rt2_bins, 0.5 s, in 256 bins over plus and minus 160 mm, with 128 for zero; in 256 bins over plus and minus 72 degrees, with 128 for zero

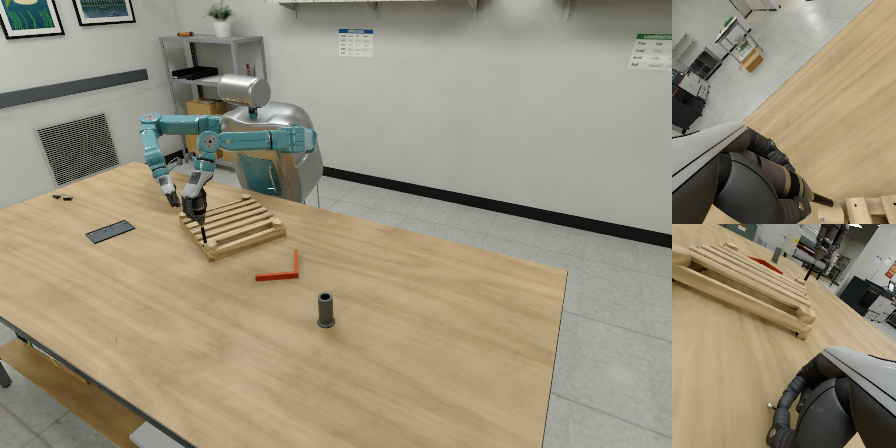R 505 -165 4, -17 17 -97, 68 74 2, 0, tips 18 39 106, 19 51 107, 6 44 71. L 727 232 171, -9 2 -100, -99 -12 9, 25, tips 20 -27 123, 23 -68 125, 6 -67 124. Base. Camera 1487 1179 761, -75 -45 -49, -50 87 -2

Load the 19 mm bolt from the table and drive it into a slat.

0 127 128 135 128 128 128 255 129 129 128 128 128 128 128 128 124 128 128 128 128 128 128 230 128 128 128 128 128 128 128 128 128 128 128 128
